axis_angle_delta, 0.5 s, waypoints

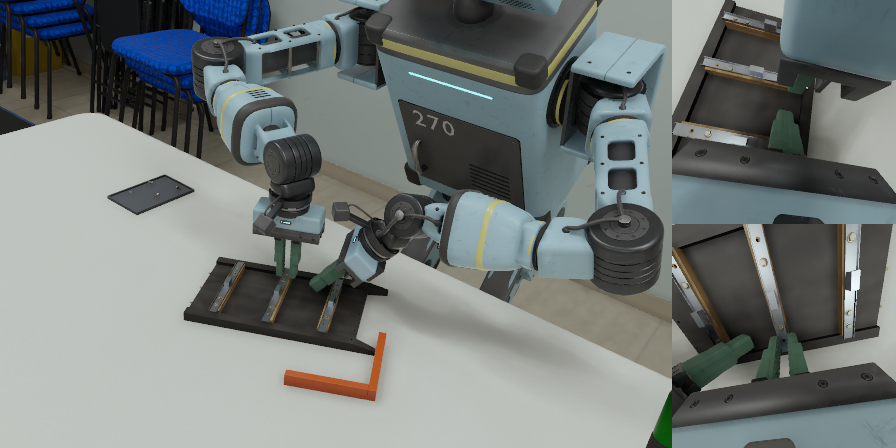R 494 -77 795, -2 -1 -100, 47 -88 0, 12. L 473 -22 784, 32 -59 -74, -88 -47 -1, 0. Base. Camera 1244 571 1461, -70 -51 -50, -63 77 8

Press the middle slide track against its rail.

right position: 0.1 0.0 0.6; rotation: 0.32 0.15 0.94 0.4; gripper: 0.0
left position: 0.0 0.1 -2.4; rotation: 0.68 0.69 0.23 2.4; gripper: 0.0
base: 0.0 0.0 0.0
